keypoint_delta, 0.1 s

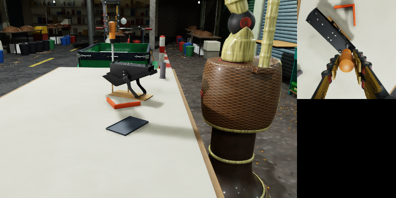R -184 49 1283, 0 100 0, -93 0 -38, 36. Base. Camera 400, 0 31 95, 100 -1 0

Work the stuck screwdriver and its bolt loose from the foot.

R500502500487499494516500506 B500500500
